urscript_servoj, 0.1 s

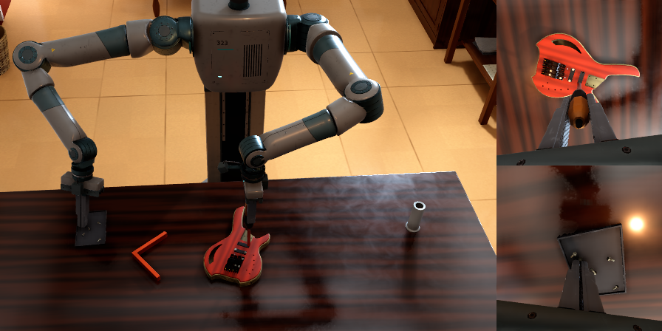R joints 48 85 -85 118 -135 51 -109, 450 -539 18, 33 -11 -94, 32 95 0, 2. L joints 97 15 -107 95 -85 74 -9, 589 1 177, 0 -1 -100, -100 -3 0, 27. Torso joints 732. Base. Camera 1805 -134 1547, -72 7 -69, 8 100 3
servoj([0.8381, 1.4852, -1.4855, 2.0604, -2.3578, 0.8912, -1.9097]) # right
rq_move(252) # right
servoj([1.6846, 0.2576, -1.8694, 1.6612, -1.4817, 1.2855, -0.1655]) # left
rq_move(201) # left
set_torso([0.732])
set_base([0.000, 0.000, 0.0000])

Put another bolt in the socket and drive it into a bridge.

servoj([0.8386, 1.4847, -1.4853, 2.0596, -2.3566, 0.8914, -1.9108]) # right
rq_move(255) # right
servoj([1.6792, 0.2595, -1.8716, 1.6584, -1.4846, 1.2813, -0.1696]) # left
rq_move(255) # left
set_base([0.000, 0.000, -0.0003])
